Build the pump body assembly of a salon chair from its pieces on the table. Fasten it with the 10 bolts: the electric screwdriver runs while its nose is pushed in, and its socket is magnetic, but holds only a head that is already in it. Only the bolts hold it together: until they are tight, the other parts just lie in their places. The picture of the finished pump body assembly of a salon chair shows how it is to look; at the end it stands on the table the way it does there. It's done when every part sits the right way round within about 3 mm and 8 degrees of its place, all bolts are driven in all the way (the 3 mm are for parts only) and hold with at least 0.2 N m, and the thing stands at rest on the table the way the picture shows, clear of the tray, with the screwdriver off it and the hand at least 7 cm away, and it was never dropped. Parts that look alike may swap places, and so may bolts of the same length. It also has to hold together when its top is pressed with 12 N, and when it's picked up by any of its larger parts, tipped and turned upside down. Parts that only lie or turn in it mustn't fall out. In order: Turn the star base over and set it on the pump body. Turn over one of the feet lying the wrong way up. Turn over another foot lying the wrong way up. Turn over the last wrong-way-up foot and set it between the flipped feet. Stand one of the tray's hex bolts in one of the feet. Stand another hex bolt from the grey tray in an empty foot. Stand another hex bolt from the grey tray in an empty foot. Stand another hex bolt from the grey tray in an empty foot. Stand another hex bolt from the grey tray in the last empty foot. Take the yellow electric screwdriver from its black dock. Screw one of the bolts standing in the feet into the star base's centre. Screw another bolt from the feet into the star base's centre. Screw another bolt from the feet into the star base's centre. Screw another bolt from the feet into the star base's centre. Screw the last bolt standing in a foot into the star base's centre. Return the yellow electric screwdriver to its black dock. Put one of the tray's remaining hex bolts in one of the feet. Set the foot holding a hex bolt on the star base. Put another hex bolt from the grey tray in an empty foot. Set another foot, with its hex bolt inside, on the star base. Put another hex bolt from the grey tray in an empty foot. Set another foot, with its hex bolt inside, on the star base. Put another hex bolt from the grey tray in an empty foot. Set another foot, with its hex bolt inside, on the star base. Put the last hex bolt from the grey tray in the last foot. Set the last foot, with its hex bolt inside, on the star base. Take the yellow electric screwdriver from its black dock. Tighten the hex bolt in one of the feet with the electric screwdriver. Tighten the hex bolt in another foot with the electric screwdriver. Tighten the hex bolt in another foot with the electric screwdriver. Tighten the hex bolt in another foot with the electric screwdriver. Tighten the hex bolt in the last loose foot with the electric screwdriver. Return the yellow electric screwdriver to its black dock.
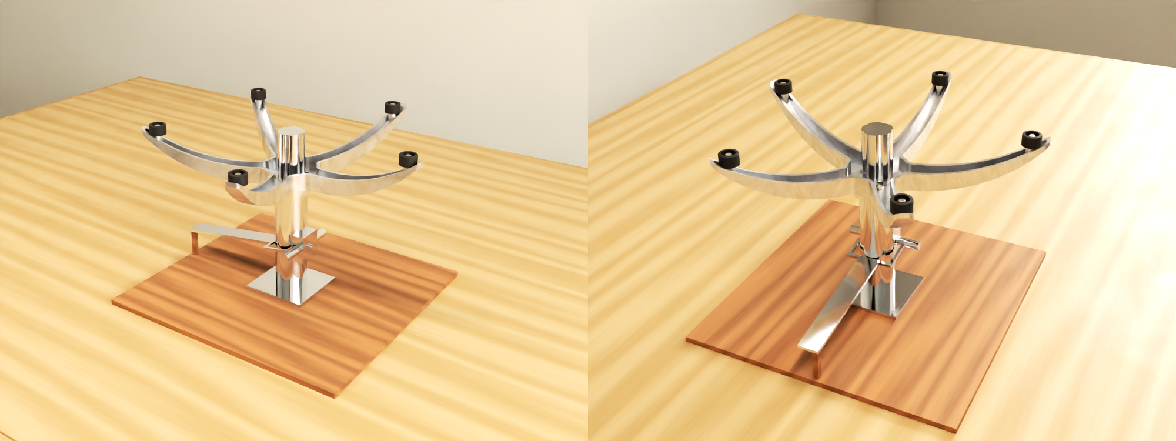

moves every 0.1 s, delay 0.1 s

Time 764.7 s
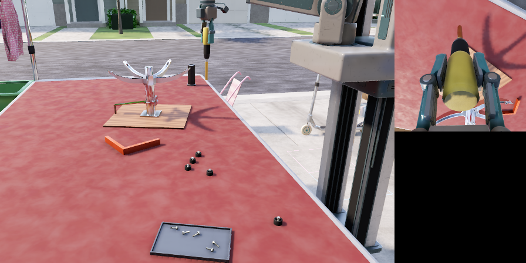C522 R513545630501600501559500419034e534494616

R497503434499492501500
R489502435499492501500
R484501436499492500500
R482501435499492500500
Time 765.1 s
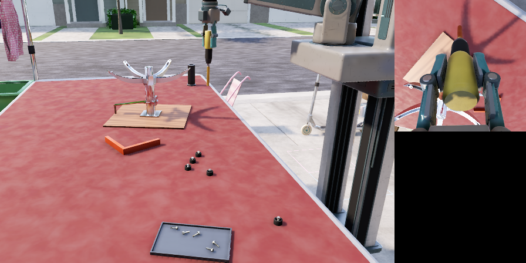C522 R513546612500600501565500424034e536495603

R482501434499491500500
R484501432499491500500
R488501431499492500500
R492502429499492500500
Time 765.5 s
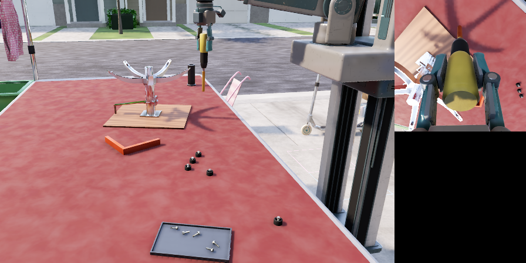C522 R507547588501600501573500432034e531495582

R496503426499492501500
R499504425499492501500
R502505425499492501500
R506505427499493500500
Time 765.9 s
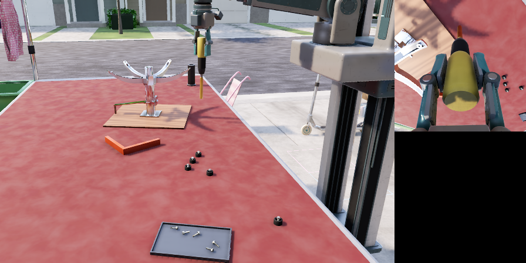C522 R506548568500600501578500437034e530496569

R510506430499493500500
R512506433499493500500
R511507435499493500500
R506507435499494500500
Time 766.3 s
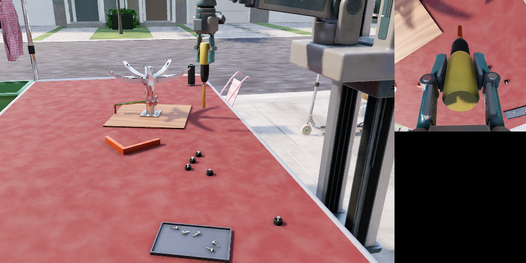C522 R509550545500600500583500444034e533498551

R499506433499494500500
R492505431500495500500
R488505430500495500500
R487505432499495500500
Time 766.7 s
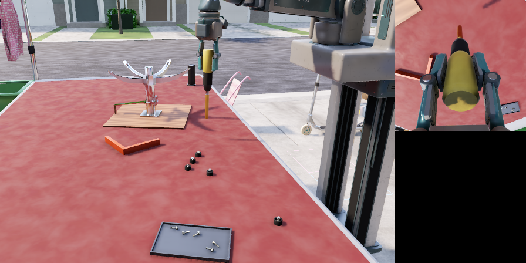C522 R510553522500600501587501450034e531500529

R486505437499496500500
R487505443499496500500
R488506451
R490507460
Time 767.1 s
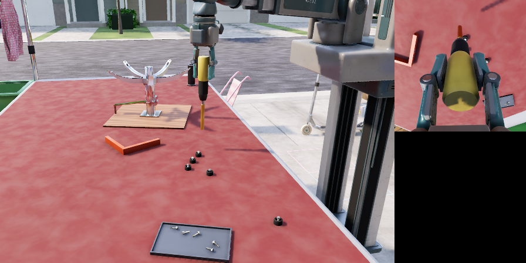C522 R506554504500600500589500454034e527501516

R493510471
R495510482500499500500
R498507490
R499503496
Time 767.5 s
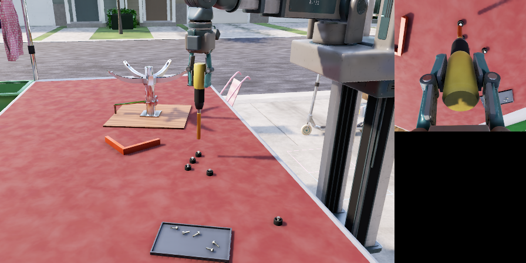C522 R504557493500600500589500455034e524503506

hold
hold
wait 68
R500501501500490500500
R499505502500475499500
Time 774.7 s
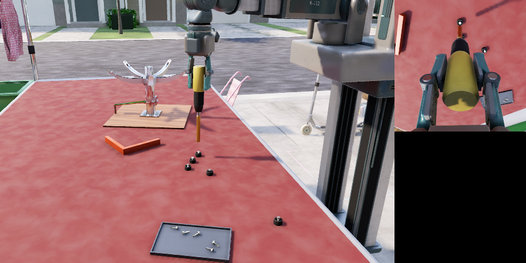C522 R503558492500600500590500456034e524504505

R499508502500457499500
R498511501500443499500
R498512500499435500500
R498512499499431500500
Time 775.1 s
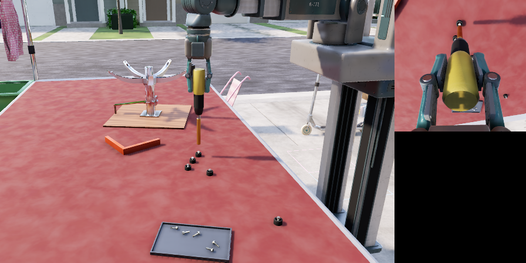C522 R503561492501600500600499500034e523506506

R498511499500435500500
R499509499500441500500
R499507499500458501500
R500505500500475500500
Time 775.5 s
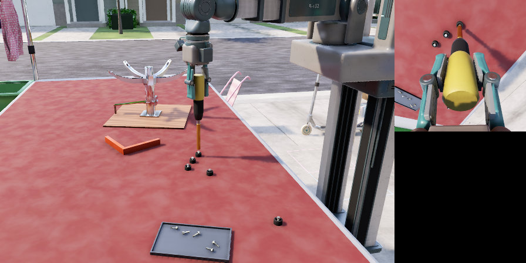C522 R502565492500600501577499564034e522509505

R500503500
hold
hold
hold
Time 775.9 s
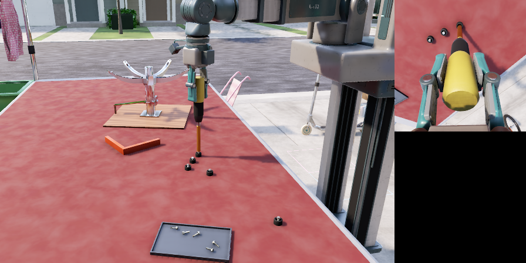C522 R502566492500600501566499575034e522511505

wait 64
R500500500
R500502500
hold
R500502500500501500500
R500502500500514500500
R500501500500530500500
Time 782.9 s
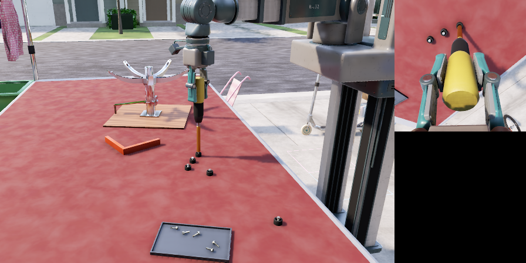C522 R502567492500600501566499575034e522511505

R503500500500543501500
R503500501499550501500
R503500501499552501500
R501500501499553500500
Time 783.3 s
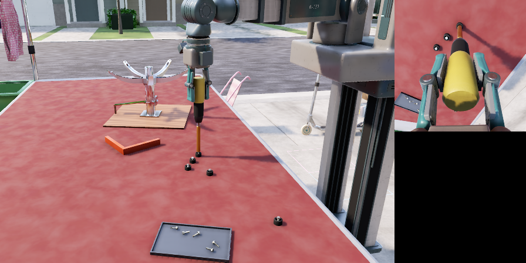C522 R503567492499600501589500545034e523511505

R501500499500553500500
R501500499500549500500
R501500499500523500500
R500500499500492500500
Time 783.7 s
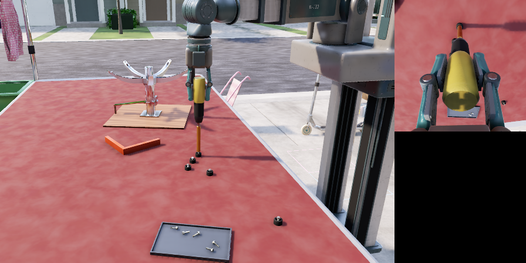C522 R503567492500600501599500489034e523511505

R499500501499466500500
R499500501499454500500
R498500501499449500500
R498500499500448500500
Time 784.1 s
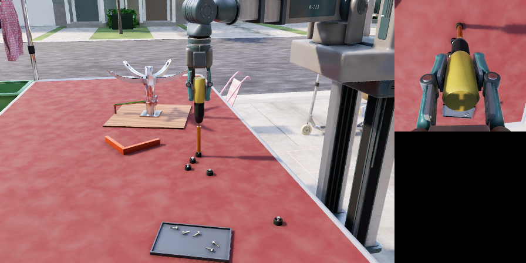C522 R503567492500600501600500508034e523511506

R498500499500448500500
R498500499500449500500
R499500499500462500500
hold
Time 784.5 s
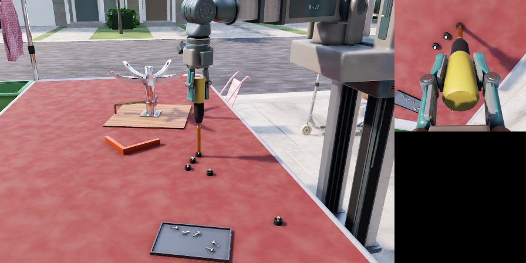C522 R502567492500600501580500561034e523511505

R500499500500491500500
hold
hold
hold
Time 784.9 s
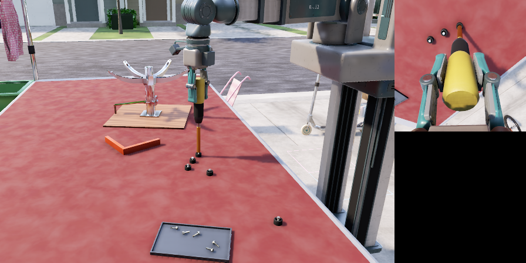C522 R502567492499600501566500575034e523511505

hold
hold
hold
hold
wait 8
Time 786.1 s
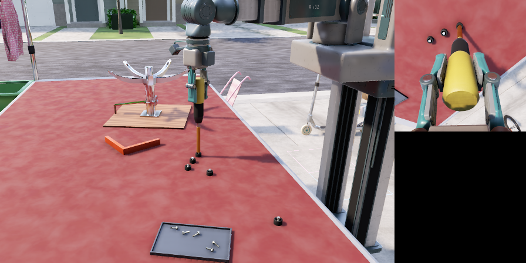C522 R502567492500600501566500575034e523511505

hold
hold
hold
hold
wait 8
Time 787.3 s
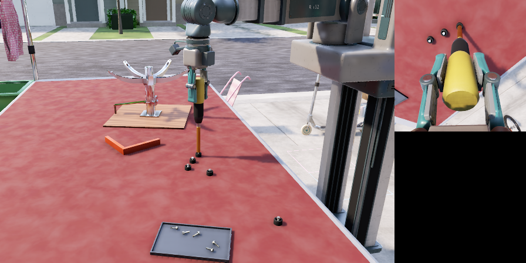C522 R502567492500600501566500575034e523511505

hold
hold
hold
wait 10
R501498500
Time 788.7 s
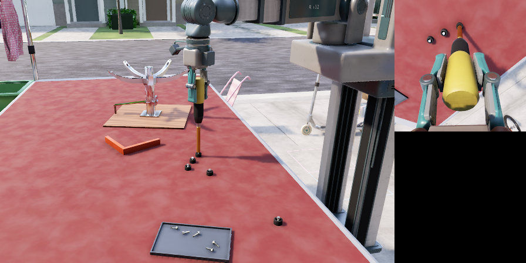C522 R502567492500600501566500575034e523511505

R501496500
R501493500
R500488500
R500483500
R500479500
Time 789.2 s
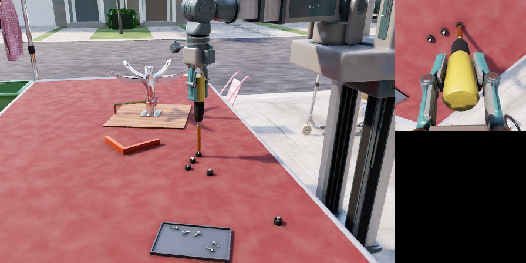C522 R502565492500600501566500575034e523510505

R500478500
R500481500
R500486500
hold
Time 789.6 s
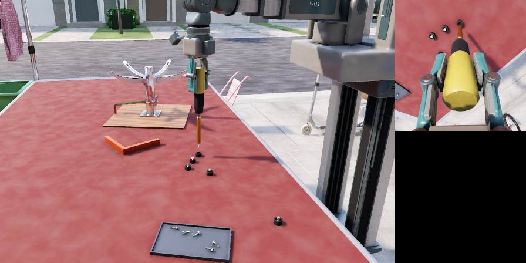C522 R502559492499600500566500575034e523505505

hold
hold
hold
hold
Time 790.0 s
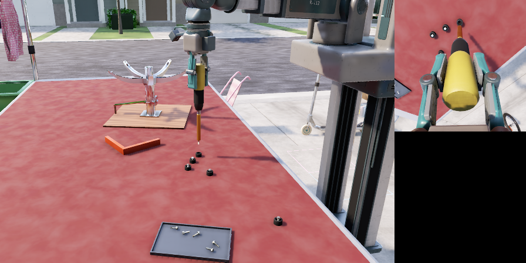C522 R502557492500600501566500575034e523503505

hold
hold
hold
hold
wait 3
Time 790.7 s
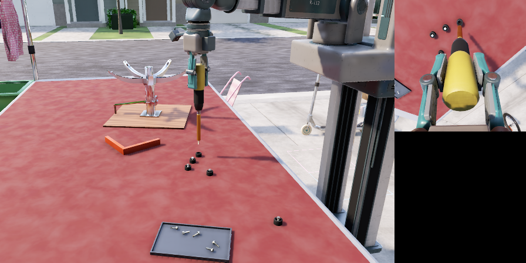C522 R502557492500600501566500575034e523503505

hold
hold
hold
hold
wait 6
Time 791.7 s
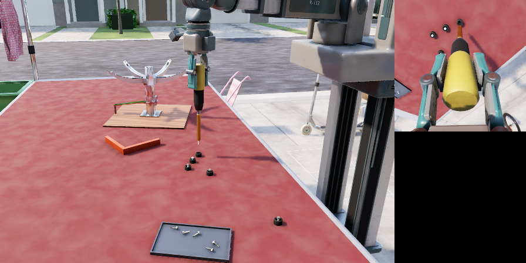C522 R502557492500600501566500575034e523503505

hold
hold
hold
hold
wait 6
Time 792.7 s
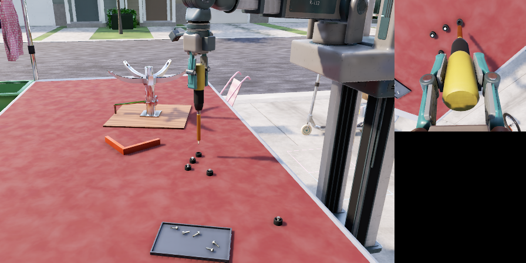C522 R502557492500600501566500575034e523503505

hold
hold
hold
hold
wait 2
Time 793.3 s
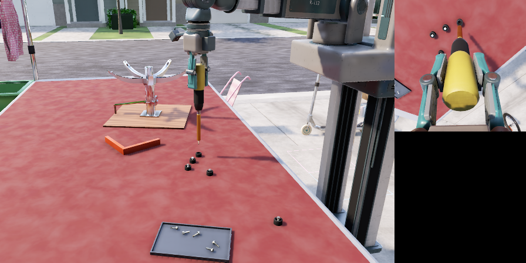C522 R502557492500600501566500575034e523503505

hold
hold
hold
hold
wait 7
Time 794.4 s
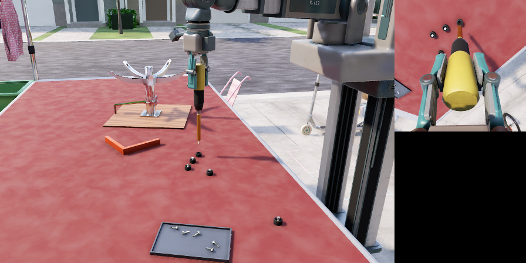C522 R502557492500600501566500575034e523503505

hold
hold
hold
hold
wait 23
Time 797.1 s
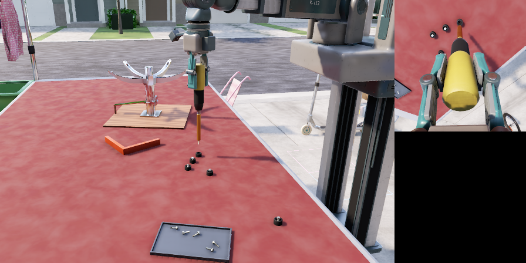C522 R502557492500600501566500575034e523503505

R499493503
R497484507
R493472515500501500500
R488463525500502500500
R484456534500504500500
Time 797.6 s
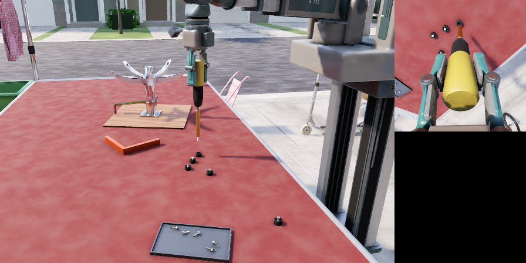C522 R501552495500600500567500575034e521498508

R480452541500505500500
R478452546500506500500
R476454549500506500500
R475457551500507500500
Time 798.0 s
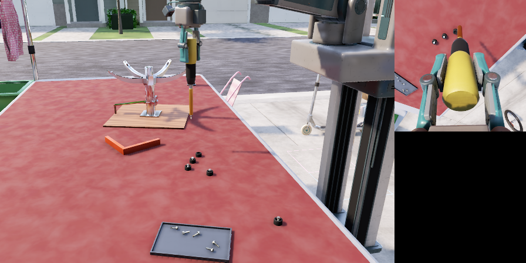C522 R495537508500600500571500571034e515485520

R474460552500507500500
R473464553501508500500
R473469556501508500500
R472476559501509500500
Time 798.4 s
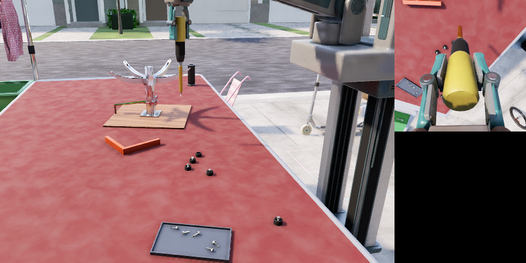C522 R487526522500600500575500566034e509477530

R471483563500509500500
R469489564500509500500
R468493565500508500500
R468494564501508500500
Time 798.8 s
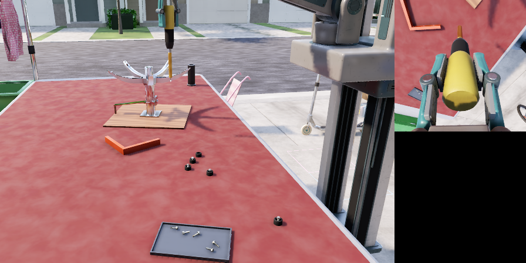C522 R478520541500600500581500558034e500472546

R468493564501508500500
R469492563501508500500
R471491561501507501500
R471491560500506501500
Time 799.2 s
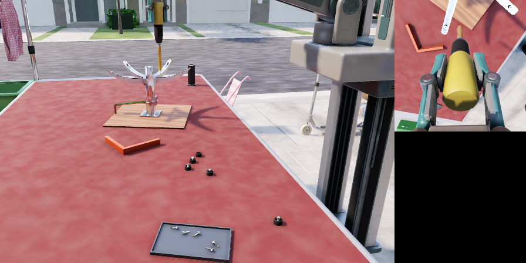C522 R466518563500600500587500550034e488469566

R472491558500506501500
R472492554500505500500
R475494548
R480498538501503500500
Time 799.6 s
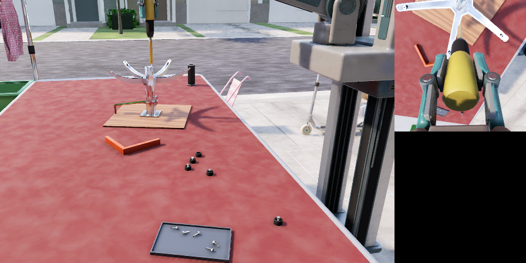C522 R458516579500600500589500545034e481467578

R486503528
R492506518
R496505510
hold
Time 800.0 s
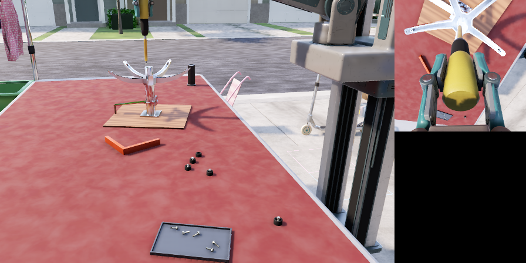C522 R452516590500600501590500543034e475468587

hold
hold
hold
hold
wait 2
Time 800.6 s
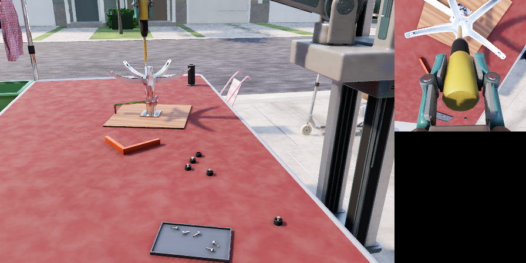C522 R452517591500600501590500543034e475468588

hold
hold
hold
hold
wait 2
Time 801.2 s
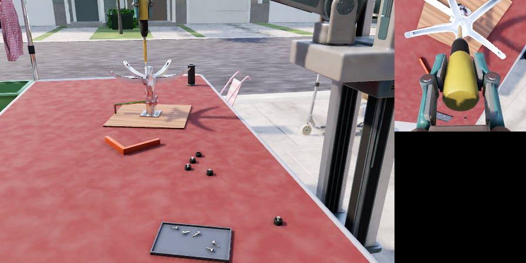C522 R452517591500600501590500543034e475468588

hold
hold
hold
hold
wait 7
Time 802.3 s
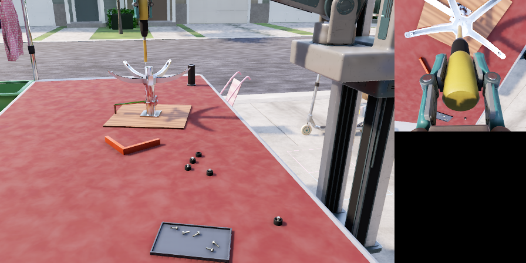C522 R452517591500600501590500543034e475468588

hold
hold
hold
hold
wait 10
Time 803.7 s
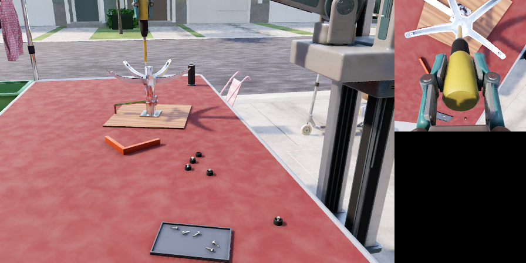C522 R452517591500600501590500543034e475468588

hold
hold
hold
hold
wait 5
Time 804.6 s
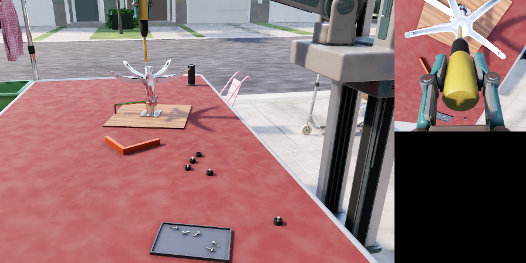C522 R452517591500600501590500543034e475468588

hold
hold
hold
hold
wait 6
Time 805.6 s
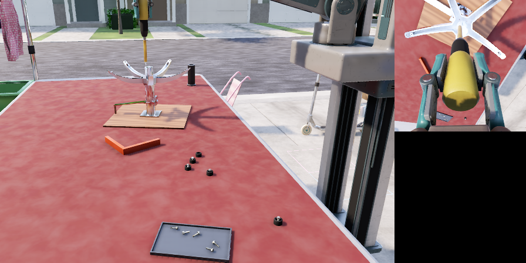C522 R452517591500600501590500543034e475468588

hold
hold
hold
hold
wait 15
